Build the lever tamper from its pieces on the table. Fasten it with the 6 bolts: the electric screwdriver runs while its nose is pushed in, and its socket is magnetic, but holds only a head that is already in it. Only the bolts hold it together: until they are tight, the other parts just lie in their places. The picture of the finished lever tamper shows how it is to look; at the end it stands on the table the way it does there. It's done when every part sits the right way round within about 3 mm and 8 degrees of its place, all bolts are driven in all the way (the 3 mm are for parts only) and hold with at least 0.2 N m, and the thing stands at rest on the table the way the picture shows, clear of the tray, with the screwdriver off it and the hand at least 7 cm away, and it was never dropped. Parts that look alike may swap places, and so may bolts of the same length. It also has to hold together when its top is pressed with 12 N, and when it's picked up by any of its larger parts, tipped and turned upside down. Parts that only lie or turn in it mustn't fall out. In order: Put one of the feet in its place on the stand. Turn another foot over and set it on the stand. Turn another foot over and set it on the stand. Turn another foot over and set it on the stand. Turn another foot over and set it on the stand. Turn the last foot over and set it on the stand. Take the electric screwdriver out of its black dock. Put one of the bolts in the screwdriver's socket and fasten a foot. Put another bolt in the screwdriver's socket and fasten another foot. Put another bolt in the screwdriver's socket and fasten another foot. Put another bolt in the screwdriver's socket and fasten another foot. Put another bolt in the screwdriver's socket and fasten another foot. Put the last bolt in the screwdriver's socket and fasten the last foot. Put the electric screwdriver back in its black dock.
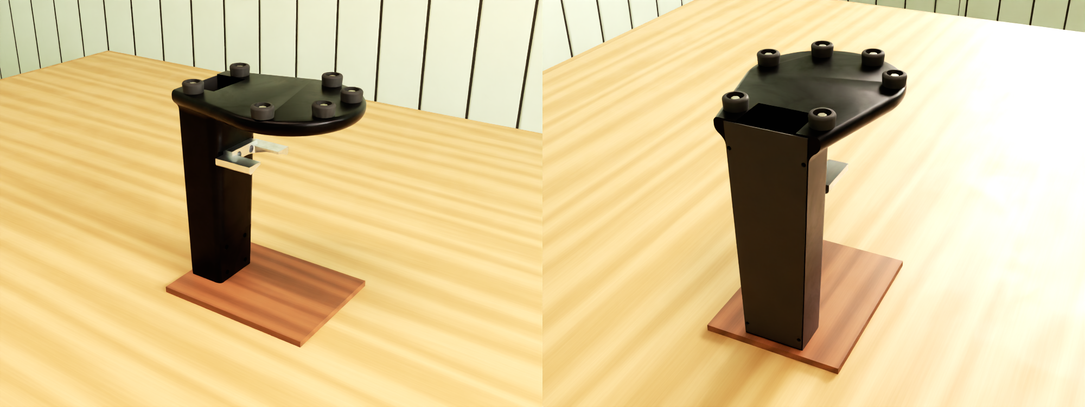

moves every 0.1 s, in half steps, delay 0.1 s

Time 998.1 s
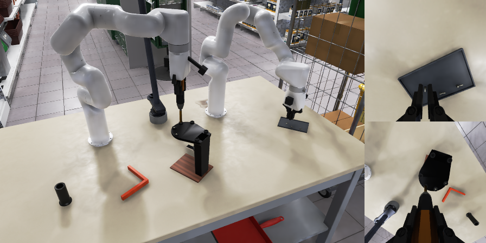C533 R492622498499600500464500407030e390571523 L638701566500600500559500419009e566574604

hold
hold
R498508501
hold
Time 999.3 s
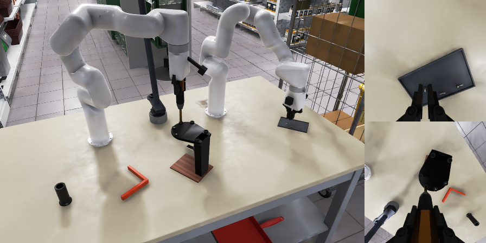C533 R492622498500600500464500407030e390571522 L638701566500600500559500419009e566574604

hold
hold
hold
R500508500
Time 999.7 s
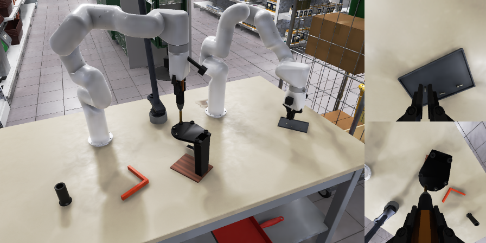C533 R492622498500600500464500407030e390571522 L638701566500600500559500419009e566574604

hold
R502508499
hold
hold
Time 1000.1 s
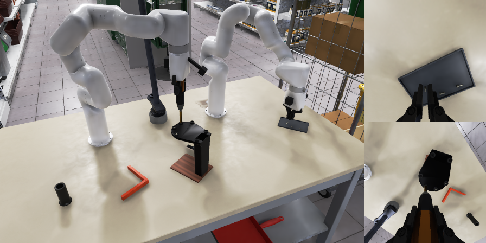C533 R492622498500600500464500407030e390571523 L638701566500600500559500419009e566574604

hold
R500508500
hold
R500506500
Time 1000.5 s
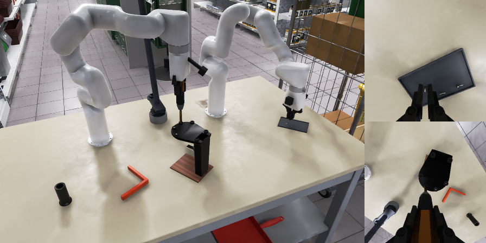C533 R492622498500600500464500407030e390571523 L638701566500600500559500419009e566574604

hold
hold
hold
R501508502
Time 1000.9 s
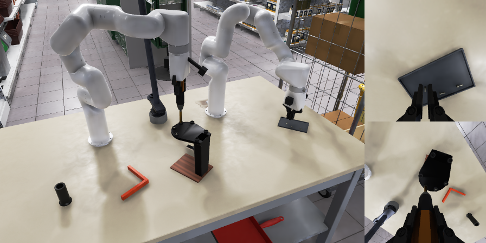C533 R492622498500600500464500407030e390571523 L638701566500600500559500419009e566574604

hold
hold
hold
R501506502
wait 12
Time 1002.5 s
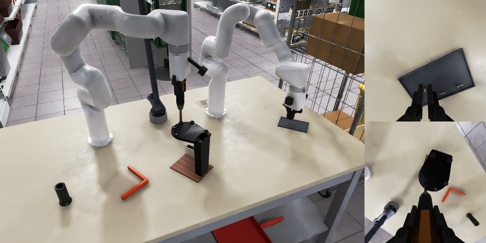C533 R492622498500600499464499407030e390571523 L638701566500600500559500419009e566574604

hold
hold
hold
hold
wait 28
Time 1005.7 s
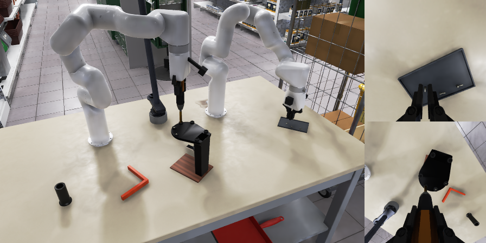C533 R492622498500600499464499407030e390571523 L638701566500600500559500419009e566574604

hold
hold
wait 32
L497502497
R501504502 L490504494
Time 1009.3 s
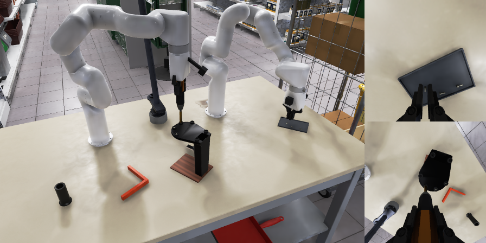C533 R492622498500600499464499407030e390571523 L638701566500600500559500419009e566574604

R499500502 L483508490500502500500
R499498502 L477508485
R499498502 L475510484500502500500e492496486
R499496502 L478512487
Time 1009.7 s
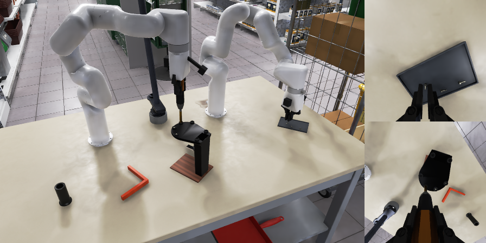C533 R492622498500600499464499407030e390571522 L634702564500600500558500419009e565574603

R501492502 L486516493
R501486502 L492518494500502500500
R505478503502506499500 L498514499
R512476505502514499500 L500510500
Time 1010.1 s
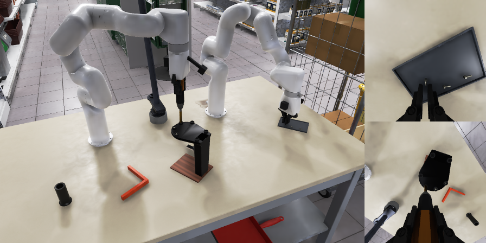C533 R492621498500600499464499407030e390571522 L631705562500600500557500418009e567574602

R525474510500528500500 L501508498
R542470518500544500500
R552466523498556501500e587508599 L502502499
R556466522498562501500
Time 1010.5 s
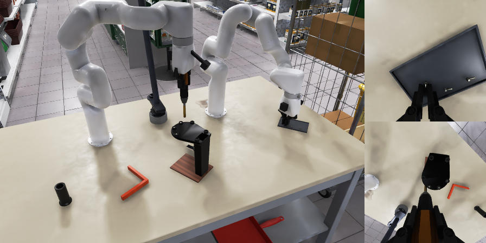C533 R498615501500600500445500417030e398571533 L631707562500600500557500418009e568575603

R555472520500562500500 L499504498500500500495
R556478522500560500500
R556484522500558500500
R551496521500552500500
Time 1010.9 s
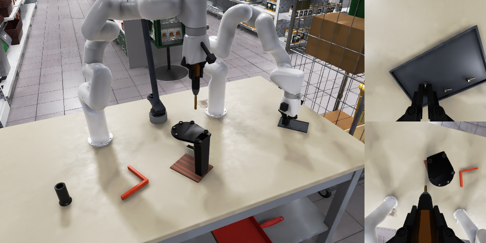C533 R510609506500600500413500451030e419577547 L631707562500600500557500418009e569575603

R541498514500544500500 L498498501
R527496507500530500500
R513496503499514498500 L500504500
hold
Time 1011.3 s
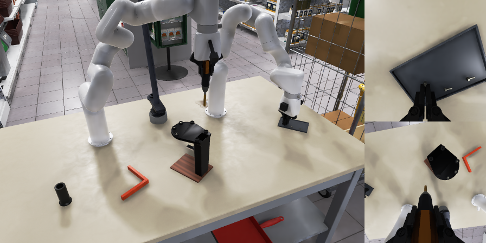C533 R519609510499600500402499481030e430584547 L631707562500600500557500418002e568575603

R501498502
L500502500
hold
hold
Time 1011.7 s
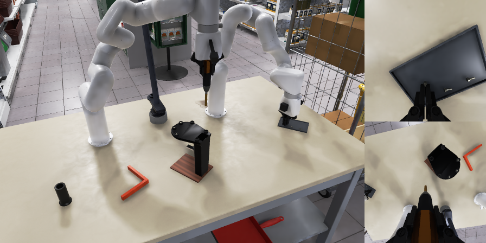C533 R519609510500600500402500483030e430584548 L631707562500600500557500418002e569575603

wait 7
L500500500
L500496500
L498488501
L496480499501496502500
L488472495499490504500
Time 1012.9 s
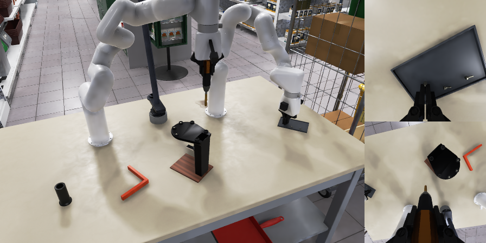C533 R519609510500600500402500483030e430584548 L631705562499600500558500419002e566574602

L474466488497480511500
L457464480495466518500
L438464469495450528500
L422464457497438536500
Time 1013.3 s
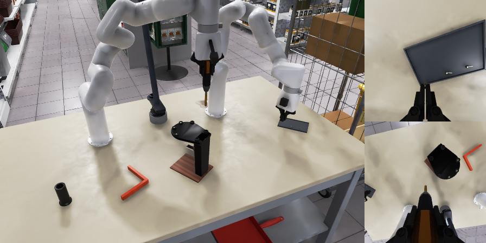C533 R520609510500600500402500483030e430584548 L622697557487599495576507435002e554571593

L413464455501430541500e454498459
L410466458506430544500
L411464464511434547500
L411464464513438546500
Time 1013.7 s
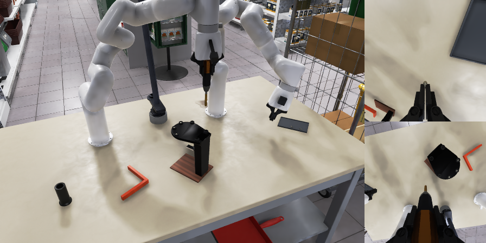C533 R519609510500600500402500483030e430584548 L605691549466593487592530475002e546571586

L413466463517438547500e483502490
L413466461522442550500
L410462460527444553500
L407458457530444556500
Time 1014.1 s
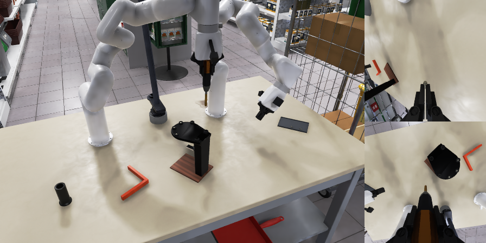C533 R519609510500600500402500483030e430584548 L586683541443580479577561522002e540571582

L408458459535446559500
L409460461539452560500e503498503
L410462460540456557500
L414464459540462557500e508498508
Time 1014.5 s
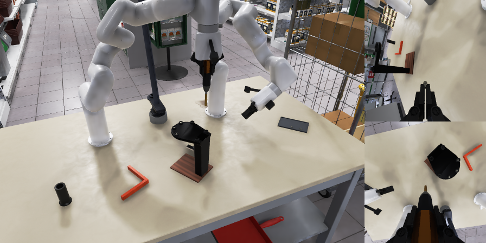C533 R520609510500600500402500483030e430584548 L567675532424559471532572562002e537572579

L416466458542468557500
L419466462545472558500
L414460459548474562500e526496518
L414458457550478561500
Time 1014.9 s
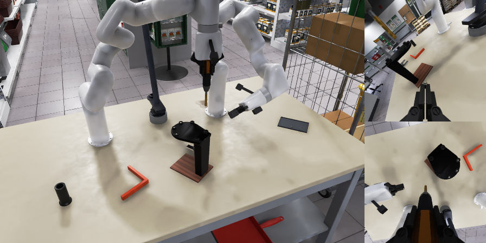C533 R520609510500600500402500483030e430584548 L549667522412534467487550586002e538572580

L415464461548484555500
L423468467542490549500
L431476475531494537500e521498515
L449480479519496524500
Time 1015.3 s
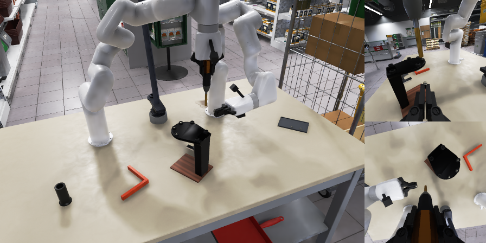C533 R520609510500600500402500483030e430584548 L531659514407509465466509594002e543571583

L461486486509498512500
L475490490
L482494495501500502500
L489496497
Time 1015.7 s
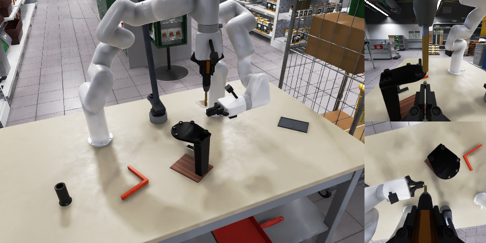C533 R520609510500600500402500483030e430584548 L523657511407505465465500593002e537572581

hold
hold
hold
hold
hold
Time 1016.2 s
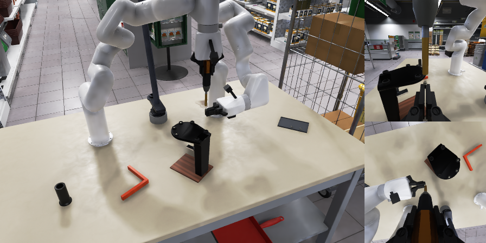C533 R519609510500600500402500483030e430584548 L522656511406504465465500594002e535572581

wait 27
R500500500
R498502501
R498506501
R500508500
R500510500
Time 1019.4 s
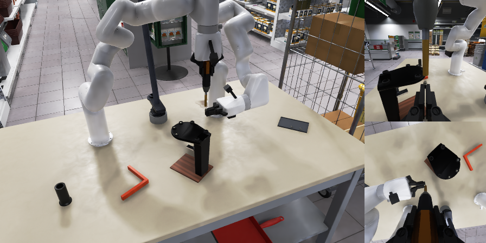C533 R519610510500600500402500483030e429583549 L522656511406504465465500594002e535572581

R499508498
R501504498
R502504499
R501504502
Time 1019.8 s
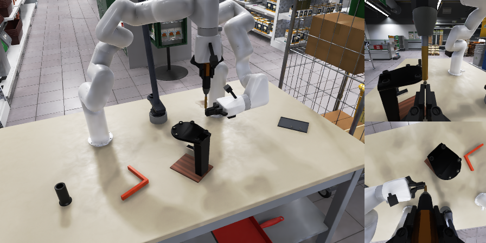C533 R519612510500600500402500483030e429583549 L522656511406504465465500594002e535572581

hold
hold
hold
hold
hold
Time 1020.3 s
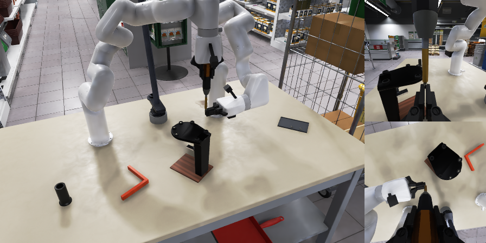C533 R520612510500600500402500483030e429583550 L522656511406504465465500594002e535572581

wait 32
R501500502
R501502502
R500502500
hold
hold
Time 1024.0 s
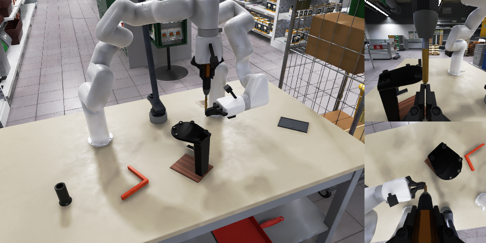C533 R520612510500600500402500483030e428583550 L522656511406505465465500594002e535572581

hold
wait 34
R502502499
R502502501
hold
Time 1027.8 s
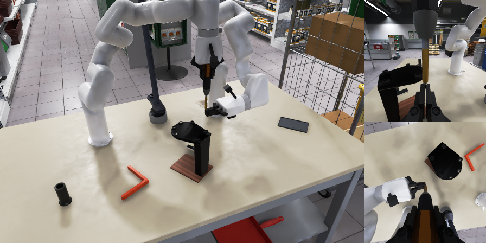C533 R520613510500600500402500483030e429583550 L522656511407505465465500594002e535572581

R505502503
hold
R504500501
R507496502
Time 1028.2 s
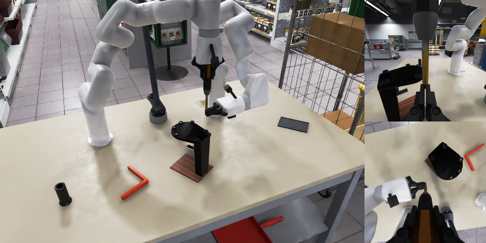C533 R520613510500600499402500483030e429584550 L522656511406505465465500594002e535572581

hold
hold
L498500501501500498500
L498500501504500491500
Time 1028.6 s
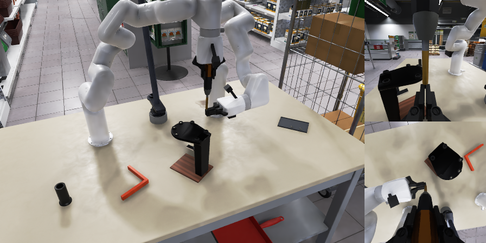C533 R521613510499600499402499483030e431584549 L522656511407505465465500594002e535572581

L501498502507500486500
L502498501506500484500
L502498499505500486500
L500498500504500491500
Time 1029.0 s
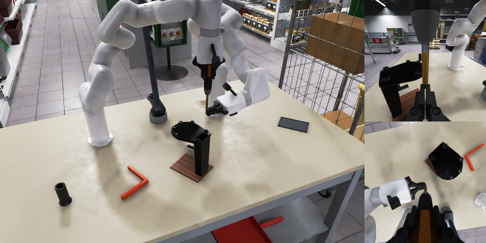C533 R521613510499600499402499483030e431584549 L523656511408516465464500593002e520575579

hold
R502498501
hold
hold
hold
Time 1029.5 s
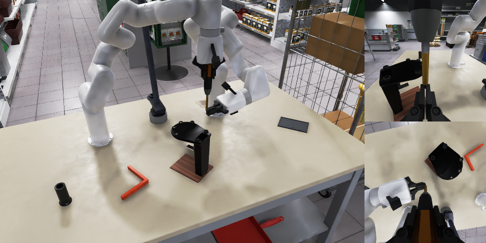C533 R521613511499600499402499483030e431584549 L523656511408519465464500593002e516577580

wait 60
R500498500
R495498497
R493496496 L498502499500500500503
hold
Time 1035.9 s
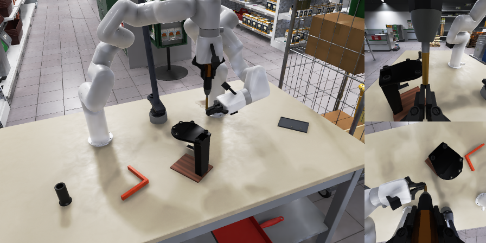C533 R520613510500600499402500482030e430584550 L523656511408519465464500593002e516577580

L502502501
R498496499 L507502502
R494500491e492494494 L514502505499500498500
R487500483500494500500 L525506510498500494500
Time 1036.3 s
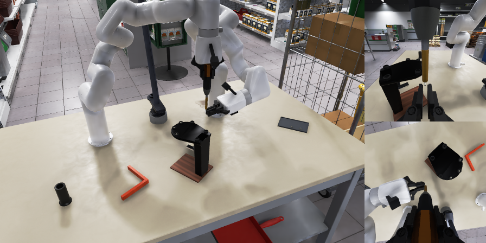C533 R520613510500600500402500482030e428583549 L524656512408519465465500594008e517576579

R481498470500486500500 L543512515495502489508
R483500459500476500500 L560518523489504482500
R483500445500466500500 L574522528484508473500
R479502431500458500500 L580522526482510465500e526494495
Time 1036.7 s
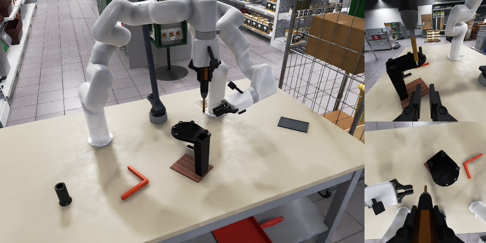C533 R516613502500600500405500469030e427581548 L534659516410526465467509594016e521575578

R480500425500456500500 L582524526481512462500
R480502427500458500500 L584530529480516458500
R481506430500456500500 L591534531480518456500
R481506430500458500500 L586532528481520460500e528494505
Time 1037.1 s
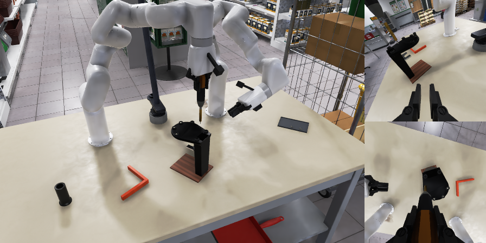C533 R512614486500600500420500440030e427581542 L553665522417547468482532593016e526574576

R483506430500460500500 L590530527483522459500
R482502434500462500500 L593530531485524459500
R485502446499466498500 L596530532485526459500e532494512
R490502463499478498500 L593532531485526461500
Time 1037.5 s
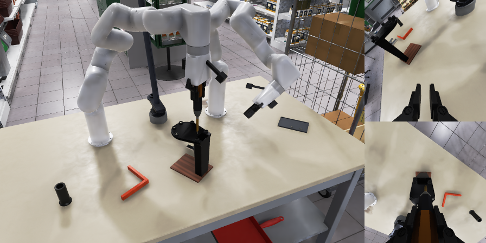C533 R508615470500600500445500417030e430583534 L576673530431568474513547587016e536572579

R497502482500488500500 L592530527487526460500
L599530529489530459500e540494526
L602532532491532459500
L603532534493534458500
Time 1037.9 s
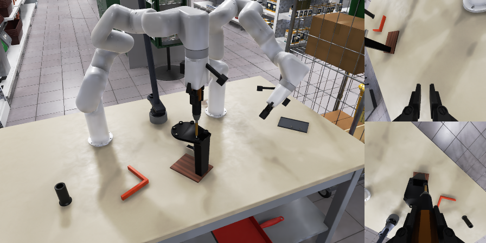C533 R507616468500600500449500414030e430584532 L594679536446581479541547578016e543571583

L591528529495536460500
L589526532496534462500
R500498500 L589528532498534463500e548506549
L593532531501536465500
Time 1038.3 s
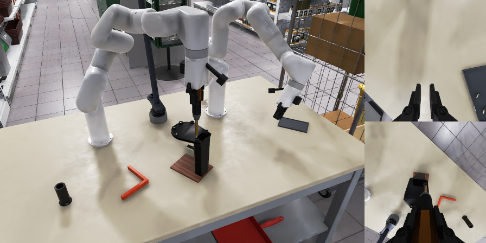C533 R507616468500600500449500414030e430583533 L614685543465593487570535562016e554571593

L594532526503538464500e557516543
L597528528503536466500
L587526522504534470500
R500498500 L577532525505530474500
